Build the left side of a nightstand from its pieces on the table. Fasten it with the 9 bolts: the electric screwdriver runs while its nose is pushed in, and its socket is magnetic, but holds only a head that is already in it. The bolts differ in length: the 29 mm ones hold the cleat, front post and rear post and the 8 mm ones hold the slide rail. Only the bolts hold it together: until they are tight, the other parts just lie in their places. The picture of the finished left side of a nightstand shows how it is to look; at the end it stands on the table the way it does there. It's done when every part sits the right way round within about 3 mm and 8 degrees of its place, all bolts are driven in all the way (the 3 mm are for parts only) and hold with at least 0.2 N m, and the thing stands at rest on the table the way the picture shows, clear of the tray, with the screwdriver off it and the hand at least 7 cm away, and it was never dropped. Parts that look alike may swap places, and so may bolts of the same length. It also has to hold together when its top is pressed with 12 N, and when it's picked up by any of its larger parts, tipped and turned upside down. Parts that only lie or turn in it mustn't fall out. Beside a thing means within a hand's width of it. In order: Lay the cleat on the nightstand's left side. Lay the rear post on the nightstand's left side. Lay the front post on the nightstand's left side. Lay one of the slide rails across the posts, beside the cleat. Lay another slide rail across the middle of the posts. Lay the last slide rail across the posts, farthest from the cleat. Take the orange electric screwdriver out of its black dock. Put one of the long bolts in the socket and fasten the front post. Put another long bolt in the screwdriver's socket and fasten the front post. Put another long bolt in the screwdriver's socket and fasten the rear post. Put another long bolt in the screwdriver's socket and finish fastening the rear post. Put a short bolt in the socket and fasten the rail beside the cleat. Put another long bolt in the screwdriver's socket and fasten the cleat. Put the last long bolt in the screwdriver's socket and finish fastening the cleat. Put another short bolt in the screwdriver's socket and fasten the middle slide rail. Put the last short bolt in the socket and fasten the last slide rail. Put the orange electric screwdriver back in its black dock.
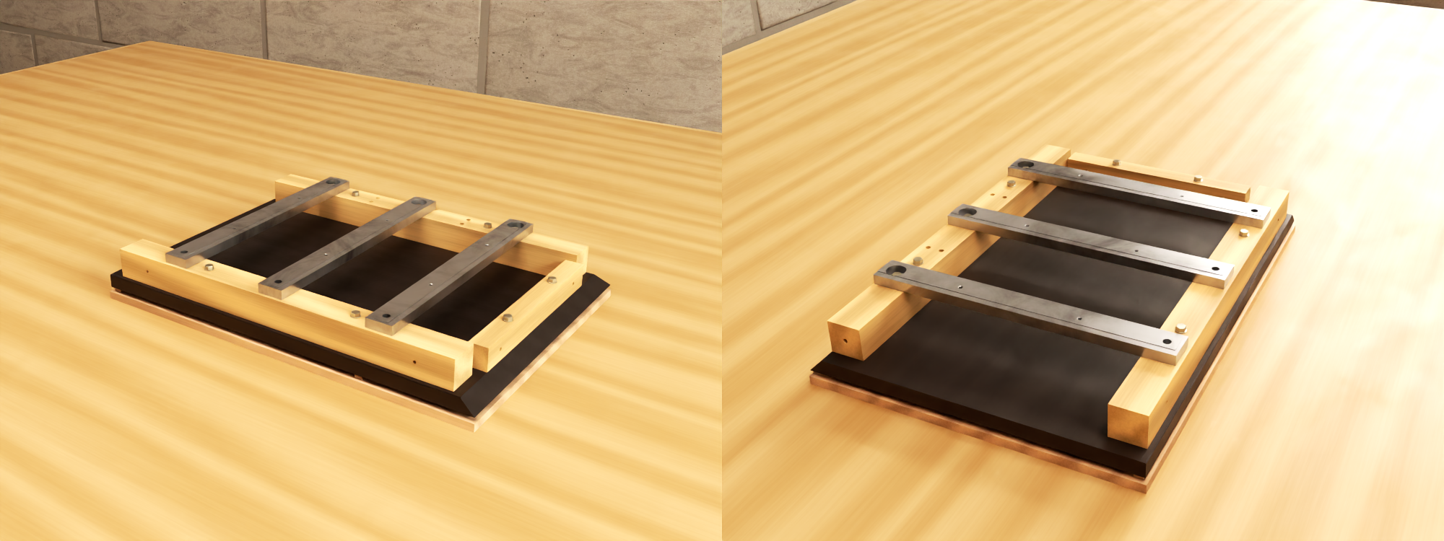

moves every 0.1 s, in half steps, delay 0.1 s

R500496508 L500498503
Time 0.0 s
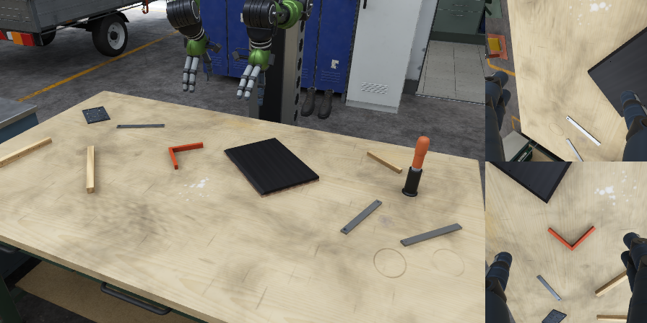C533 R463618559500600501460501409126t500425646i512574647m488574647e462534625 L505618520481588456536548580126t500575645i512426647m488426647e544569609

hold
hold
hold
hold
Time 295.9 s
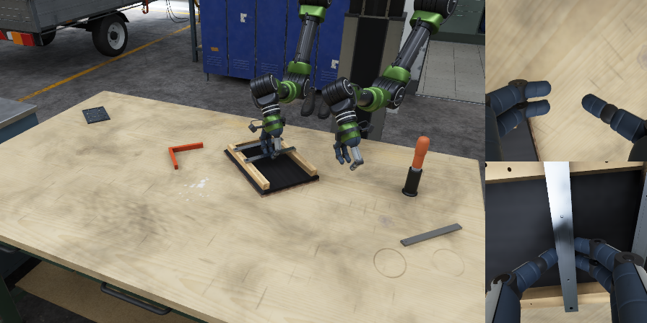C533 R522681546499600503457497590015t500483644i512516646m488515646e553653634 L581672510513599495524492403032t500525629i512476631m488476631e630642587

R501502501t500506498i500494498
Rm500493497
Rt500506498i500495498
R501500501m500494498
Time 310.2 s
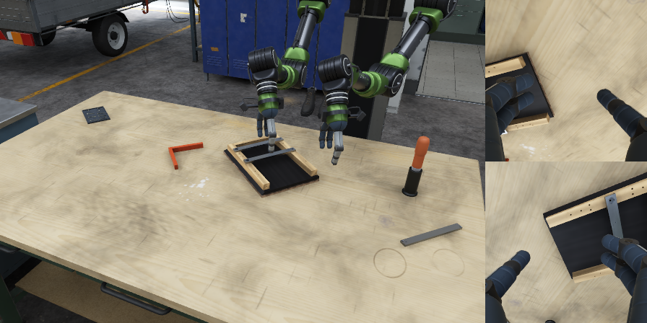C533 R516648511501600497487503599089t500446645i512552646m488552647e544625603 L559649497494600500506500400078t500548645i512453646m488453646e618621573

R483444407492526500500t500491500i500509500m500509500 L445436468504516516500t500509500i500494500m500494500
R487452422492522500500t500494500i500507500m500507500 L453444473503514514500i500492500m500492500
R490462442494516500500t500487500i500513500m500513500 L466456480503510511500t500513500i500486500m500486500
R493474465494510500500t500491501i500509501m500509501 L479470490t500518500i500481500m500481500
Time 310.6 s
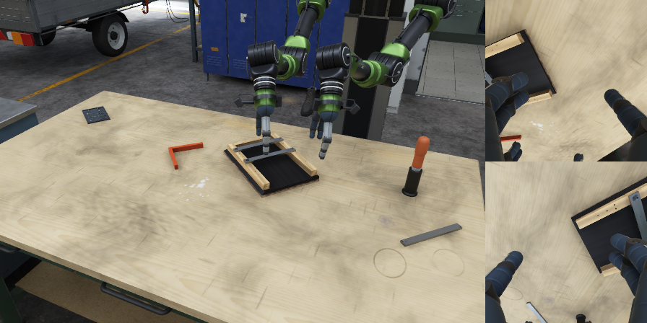C533 R513640496501600493500507600108t500437646i512561647m488561647e542611595 L550640492486599503498503400094t500557645i512445647m488445647e615610568

Rt500493501i500508501m500509500 Lt500513501i500486501m500486501
Rt500495500i500505500m500506500 L497492500t500508500i500490500m500491500
Lt500504500m500496500
Li500498499
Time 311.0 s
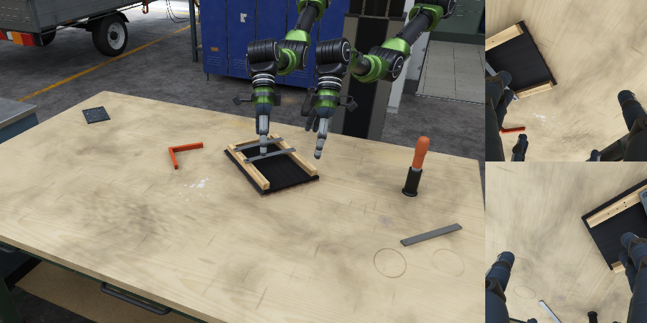C533 R512638493501600491503509600126t500426646i512572647m488573647e542608593 L548637491484599504496503400126t500573646i512427647m488428647e614608567

Ri500501500
hold
L503500503
R503506503 L503506503
R503518503e499510496 L501518501e500514497
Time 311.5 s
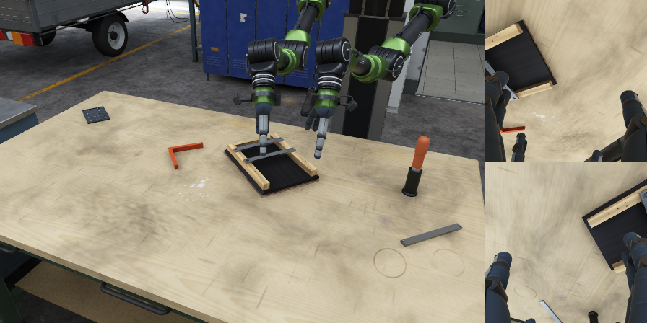C533 R512638493500600491503509600126t500425646i512574647m488575647e542608594 L548637491484599504496503400126t500575646i512426646m488426647e614608567

R503534503e499526496 L501534501e499530496
R501550501e499544496 L501550501e499548496
R501564501e499558496 L501564501e499562496
R501574501e499570496 L501574501e499574496
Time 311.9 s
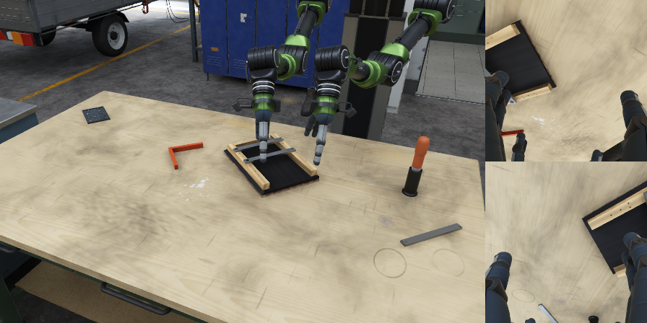C533 R512645493500600491503509600126t500425646i512574647m488575647e542615594 L548644491484599504496503400126t500575646i512426646m488426647e614615567

R503582503e499580496 L503584503e499584496
R503586503e499586493 L503586503e499590496
R503588503e497590492 L503588503e497594494
R501584501e496590490 L501584501e494592492
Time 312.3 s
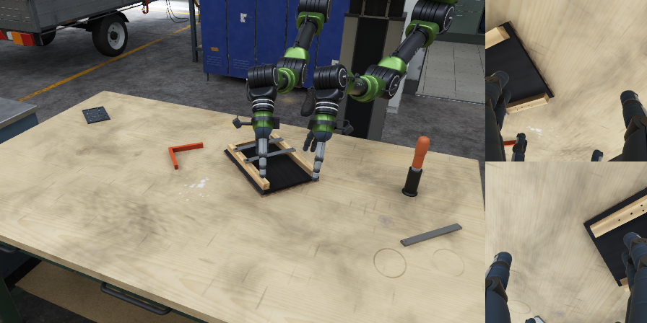C533 R512659493500600491503509600126t500425646i512574647m488575647e542627594 L548658491484599503496503400126t500575646i512426646m488426647e615627568

R501576501e496586487 L501576501e493588490
R501564501e494578486 L500564500e491580489
R503550500e496568484 L501550501e490568487
R503532500e494550483 L500532500e490552487
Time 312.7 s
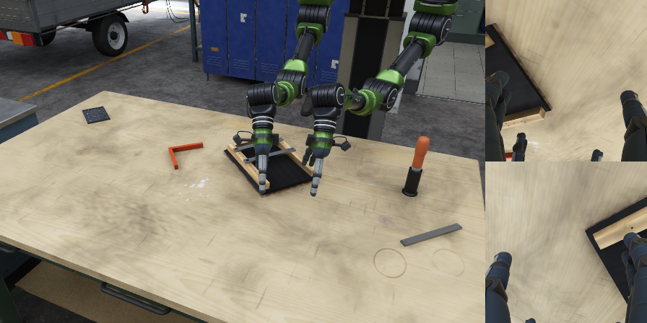C533 R512671493500600490503510599126t500425646i512574647m488575647e543638595 L548670491484599503496502400126t500575646i512426646m488426647e615638568

Re496532484 Le491534489
hold
hold
hold
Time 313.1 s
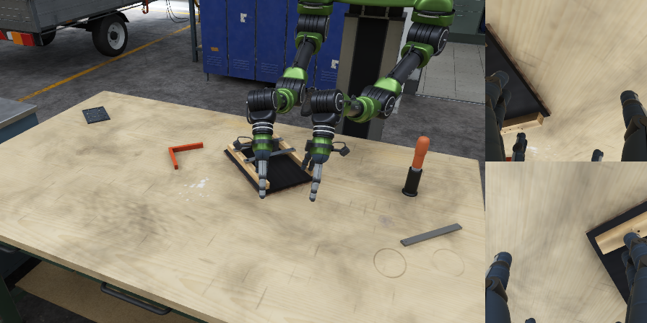C533 R512673493500600491503509600126t500425646i512574647m488575647e542643593 L548672491484599504496503400126t500575646i512426646m488426647e614642567

hold
hold
hold
hold
B501503505
